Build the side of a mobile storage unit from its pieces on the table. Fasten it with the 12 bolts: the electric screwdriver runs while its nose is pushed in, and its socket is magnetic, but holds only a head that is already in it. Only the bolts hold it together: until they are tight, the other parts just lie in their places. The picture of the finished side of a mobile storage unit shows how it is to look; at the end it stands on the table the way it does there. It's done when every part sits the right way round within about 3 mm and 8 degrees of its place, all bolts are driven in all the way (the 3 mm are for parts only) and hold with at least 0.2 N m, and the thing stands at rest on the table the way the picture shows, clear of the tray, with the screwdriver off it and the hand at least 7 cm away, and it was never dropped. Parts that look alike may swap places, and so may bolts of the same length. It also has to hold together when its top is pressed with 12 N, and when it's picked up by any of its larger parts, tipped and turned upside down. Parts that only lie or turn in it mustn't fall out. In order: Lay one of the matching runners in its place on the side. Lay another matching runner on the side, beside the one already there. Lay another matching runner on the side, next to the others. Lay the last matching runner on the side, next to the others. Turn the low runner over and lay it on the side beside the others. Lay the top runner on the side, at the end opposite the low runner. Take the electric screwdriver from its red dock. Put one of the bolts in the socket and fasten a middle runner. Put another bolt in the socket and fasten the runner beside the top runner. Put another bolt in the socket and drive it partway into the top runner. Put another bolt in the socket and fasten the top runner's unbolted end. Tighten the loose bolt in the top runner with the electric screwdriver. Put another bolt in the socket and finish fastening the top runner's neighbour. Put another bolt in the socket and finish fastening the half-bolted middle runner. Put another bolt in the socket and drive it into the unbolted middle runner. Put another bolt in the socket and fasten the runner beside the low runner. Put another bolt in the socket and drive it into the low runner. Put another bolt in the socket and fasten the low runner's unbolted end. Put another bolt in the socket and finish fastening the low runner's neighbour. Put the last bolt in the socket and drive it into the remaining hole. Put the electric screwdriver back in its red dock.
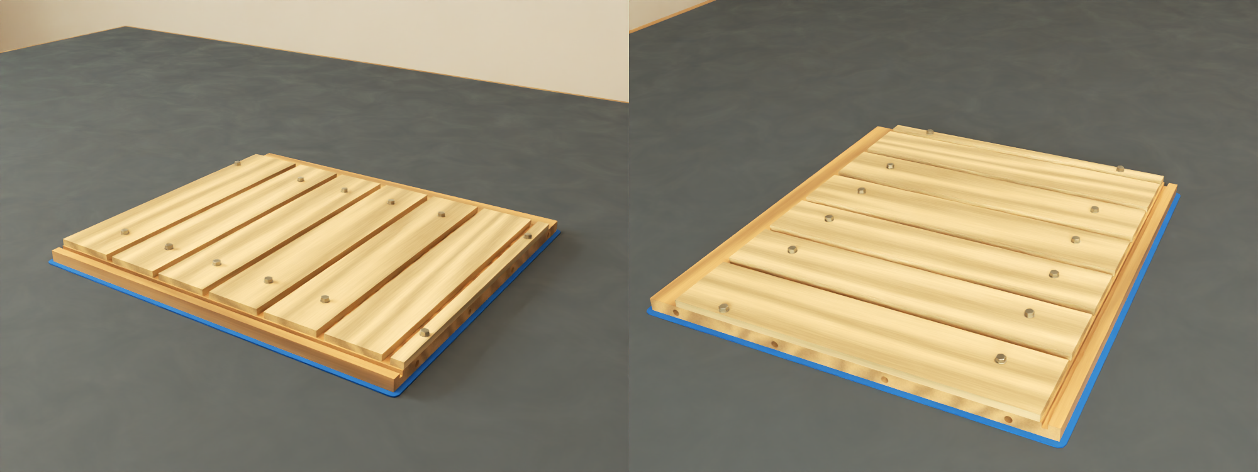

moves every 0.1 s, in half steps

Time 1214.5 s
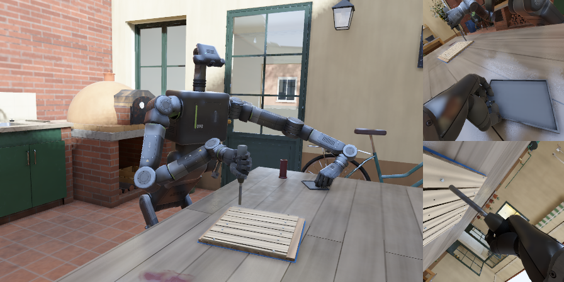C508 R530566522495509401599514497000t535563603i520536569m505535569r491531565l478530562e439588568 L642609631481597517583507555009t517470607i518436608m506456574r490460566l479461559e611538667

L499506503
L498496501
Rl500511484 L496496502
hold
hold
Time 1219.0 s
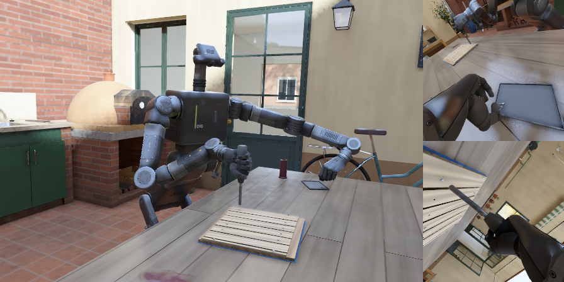C508 R530566521495509401599514497000t535563602i520537569m505535570r491531565l478530562e439588568 L644600627481597516583507555006t518468606i518438608m507456575r490460566l479461560e612535664

hold
hold
hold
hold
hold
hold
Ri501510486
hold
Rr499512489l500511484
hold
hold
hold
hold
hold
Rm501507487
hold
hold
Rm500507487
hold
hold
Rl499511485
hold
hold
hold
hold
hold
hold
hold
hold
Ri500510487
hold
Rm500507487
hold
hold
Ri501510487
hold
Rr499512488
hold
Rl499511484
hold
hold
Ri502510487
hold
hold
Rr498512489
hold
hold
hold
hold
Rl500511484
hold
hold
Ri501510487
hold
hold
hold
hold
hold
hold
Rr499512489
hold
Rl499511485
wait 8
Lt500501500i500499500
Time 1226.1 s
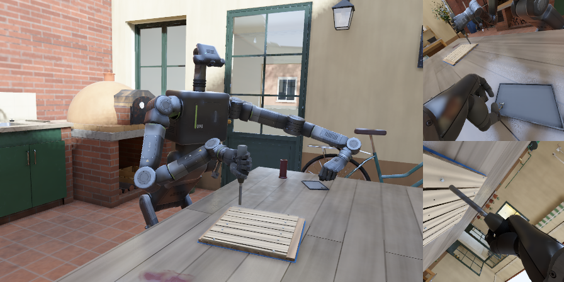C508 R530566522495509401599514497000t535564602i520536569m505535570r491531565l478530562e439588568 L644600627481597516583507555006t517468606i518438608m507456575r490460566l479461560e612535664

L487500500498514501500t500507501i499493500
L470506497497538504500t499511501i498488500
Ri500510486 L460512495495550504500t498515502i498484501
L462512494495550504500t498513503i498488503
Rm500507486 L471516496497536504500t499508502
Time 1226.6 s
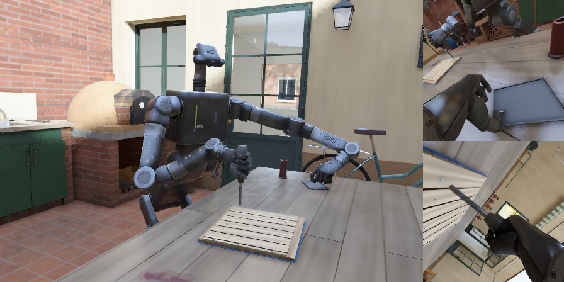C508 R530566521495509401599514497000t535564602i519536569m505535570r491531565l478530562e439588568 L638603627484597518596511527029t516483609i516422609m507456575r490460566l479461560e611536661

Rl500511485 L484520499498518501500
L494516501
L496506502
Ri501510487
hold
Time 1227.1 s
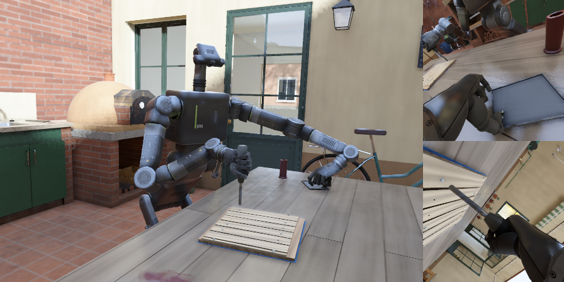C508 R530566522495509401599514497000t535564602i519536569m505535569r491531565l479530562e439588568 L636607626485597519597512519034t515487609i515420611m507456575r490460566l479461560e610538659

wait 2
L498498501
Ri502510487 L498502501
L498504501
Rm500507487 L499506498
L499506498
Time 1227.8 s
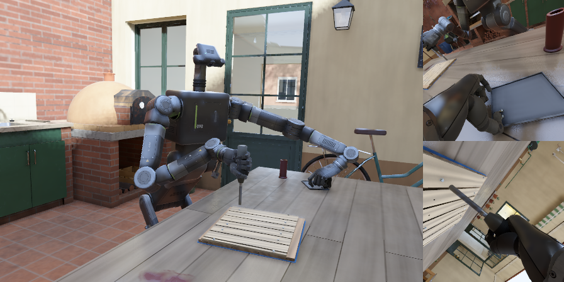C508 R530566522495509401599514497000t535564602i520536569m505535570r491531565l479530562e439588568 L636608626484597519597512520034t515487609i515420611m507456575r490460566l479461560e610539658

L497506499
L498496501
hold
hold
hold
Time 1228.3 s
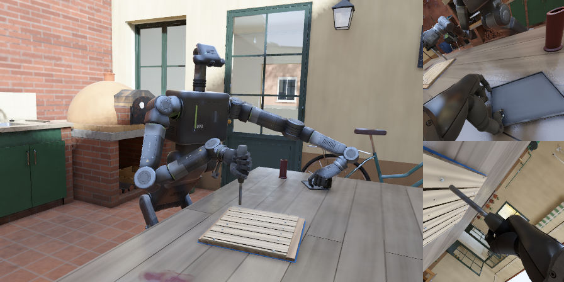C508 R530566521495509401599514497000t535564602i520536569m505535570r491531565l479530562e439588568 L636608626485597519597512520034t516487609i515420611m507456575r490460566l479461560e609539657

Ri501510487
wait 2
Rl499511485
L494498501
L492500502
L488502503
L487502504
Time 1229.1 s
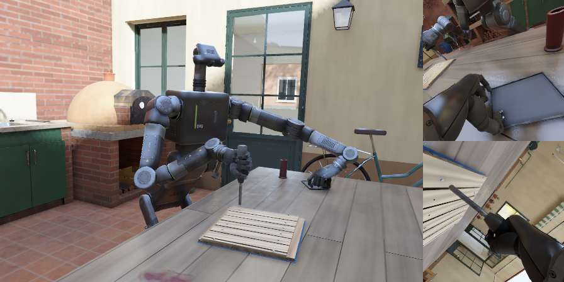C508 R530566522495509401599514497000t535564602i520536569m505535570r491531565l478530562e439588568 L635608626485597519597511520033t515487609i515420611m507456575r490460566l479461560e610539659

L484502508
L483502511
L483500511
L484500512
L484500512t500501501
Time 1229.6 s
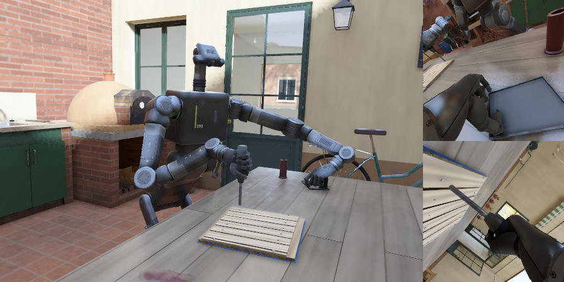C508 R530566521495509401599514497000t535564602i520536569m505535570r491531565l478530562e439588568 L632608628485597519597511519033t515486609i515420611m507456575r490460566l479461560e611538667

L482500513
L486494511
L492486506t500500501i500500499
L498478501501498502500t501493497i501506497
L503474496t502488497i502511497
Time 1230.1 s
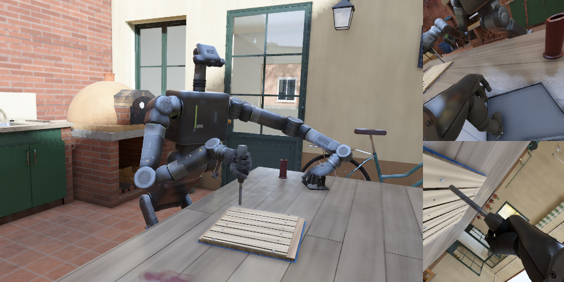C508 R530566522495509401599514497000t535564602i520536569m505535570r491531565l478530562e439588568 L630606630484597519597512520032t515485609i516421609m507456575r490460566l479461560e612537672

L507476497500494500500t502489497i502511498
L509484496502492499500t501491499i501510500
L511492495502490499500t501493499i501507500
L510494493501490497500
L510494493501490497500t500495500i500505500
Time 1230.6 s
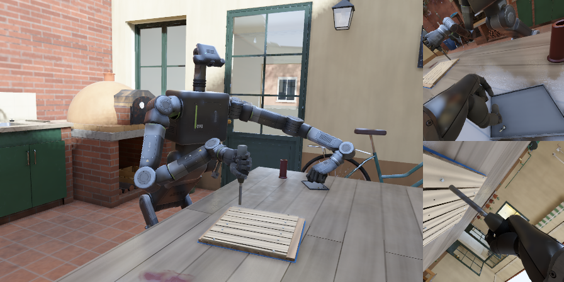C508 R530566522495509401599514497000t535564602i520536569m505535570r491531565l478530562e439588568 L633603629484597519596511527009t518471606i518436608m507456575r490460566l479461560e612536670

L510494493501490497500t499503500i500504499m500500499
L510494493502490499500t500495497i502512495m500500497r500499498l500499498
L511494495502490499500t502485492i504518490r500500497l501500497
L513496494503490496500t503481491i504517490m500500497r500500497l501500497
Ri500510487 L512496492503490496500t502488495i501506497m500500497r500500497l501500497
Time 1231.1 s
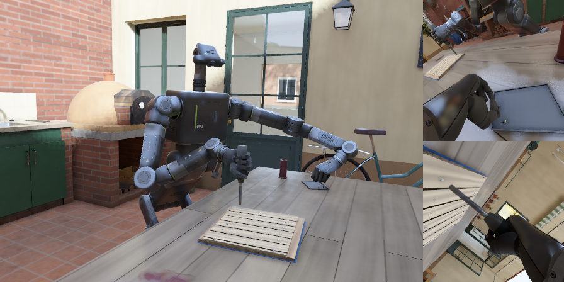C508 R530566521495509401599514497000t535564602i520536569m505535570r491531565l478530562e439588568 L636603627483597519593510535000t518462602i520450602m507456572r490460564l479461557e612536667

Rr498512489 L509494491501490497500t499505503i498490505m499500502r500500502l500500502
L510494493502490499500t499506503m499500502r500500502
L506496495t499506503m500500504r500499503
Ri501510487 L501496497t500503502r500500502
L498496501499498498500l500500501
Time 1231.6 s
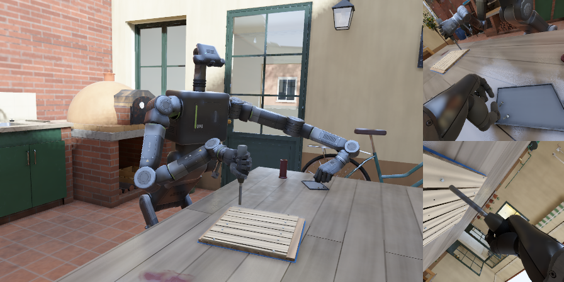C508 R530566521495509401599514497000t535564602i519536569m505535570r491531565l478530562e439588568 L639602625483597519591508542003t517466606i518440608m506456574r490460565l479461559e611536663

hold
hold
hold
hold
hold
Ri502510487r499512489
Rm501507487
hold
hold
hold
hold
Rm500507487
hold
Ri501510487
Rl500511484
hold
hold
hold
hold
hold
hold
hold
hold
hold
Rm500507487
Rl499511485
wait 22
Rm499507488
hold
hold
hold
Rm500507487
hold
hold
hold
hold
hold
Rm501507487l500511484
hold
hold
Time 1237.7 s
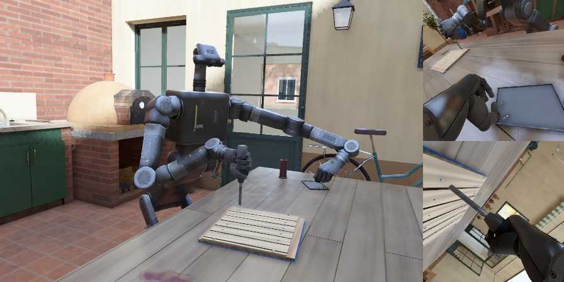C508 R530566522495509401599514497000t535564602i520536569m506535570r491531565l479530562e439588568 L639602625483597519590508542004t518467606i518440608m506456574r490460566l479461560e612536665

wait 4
Rm500507487
Ri500510487
hold
hold
Ri501510487
Rl499511485
hold
L502484495501504497500t500502500i500498500
L512458483502512495500
L512452479501514493500
L506470486500514496500
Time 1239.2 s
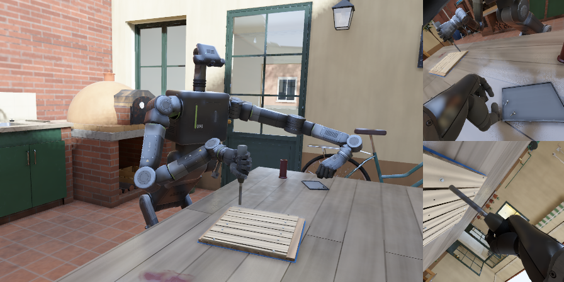C508 R530566521495509401599514497000t535564602i519536569m506535570r491531565l478530562e439588568 L641596622488597520593504536006t518468606i518438608m506456574r490460566l479461560e612533661

L494506501500512500500
L483540511500508504500
L480546514501504506500
Ri502510487 L488524508
hold
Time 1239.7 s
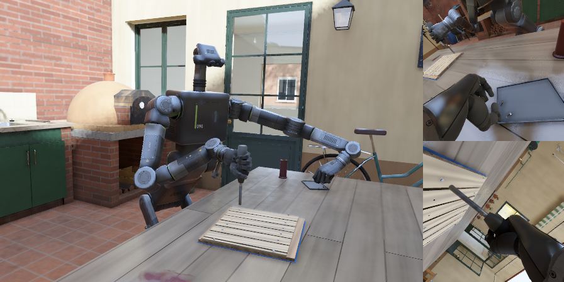C508 R530566522495509401599514497000t535564602i520536569m506535570r491531565l478530562e439588568 L639603624486597521595507531006t518468606i518438608m506456574r490460566l479461560e610537658

hold
hold
Rr499512488
hold
Ri501510487
Rl500511485
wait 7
Rr498512489
Rm499507487
hold
hold
Rm500507487
Rl499511485
hold
hold
hold
hold
Rr499512489
hold
Rm501507487
hold
hold
hold
hold
hold
hold
Rm500507487
hold
hold
hold
hold
hold
hold
L495502504500502500500
L494514514500508500500
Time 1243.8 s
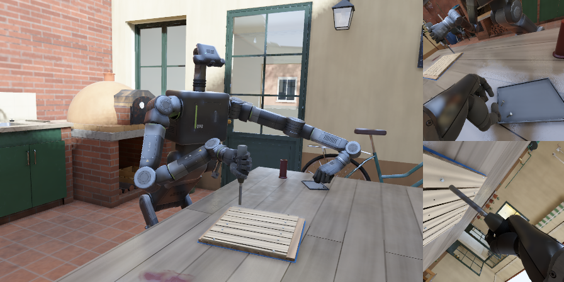C508 R530566522495509401599514497000t535564602i520536569m506535570r491531565l478530562e439588568 L639603624486597521595507531006t518468606i518438608m506456574r490460566l479461560e610537658

L493524521500510500500
L493526517
L495522509
hold
hold
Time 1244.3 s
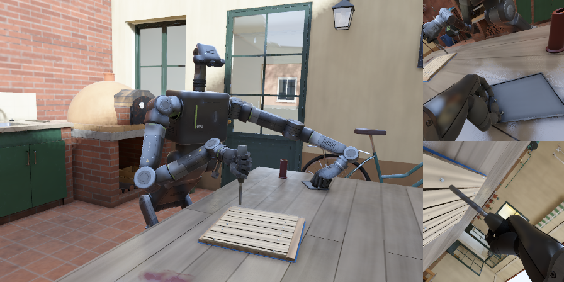C508 R530566522495509401599514497000t535564602i520536569m506535570r491531565l478530562e439588568 L638609627486597522596508526006t518468606i518438608m506456574r490460566l479461560e609540658

hold
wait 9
Rm499507486 L498498501
L498502501
L500504500
L500504500
